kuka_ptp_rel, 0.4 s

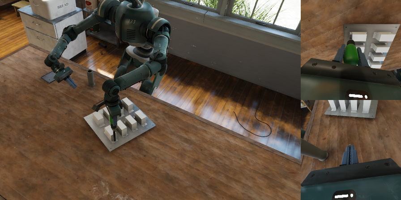R joints 55 33 -63 73 -68 70 -82, 504 -69 69, -14 78 -61, 97 22 6, 2. L joints 94 40 -95 47 -86 90 -17, 600 393 178, 0 0 -100, -42 -91 0, 35. Torso joints 356. Base. Camera 1138 1023 1091, -58 -44 -68, -65 76 5

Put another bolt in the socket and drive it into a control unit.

R: PTP_REL {A1 -4.99, A2 -13.38, A3 6.10, A4 -11.52, A5 10.01, A6 -2.10, A7 -7.53}
R: GRIP(0.1)
L: PTP_REL {A1 0.01, A2 0.02, A3 0.00, A4 0.05, A5 -0.01, A6 0.00, A7 0.03}
L: GRIP(0.3)
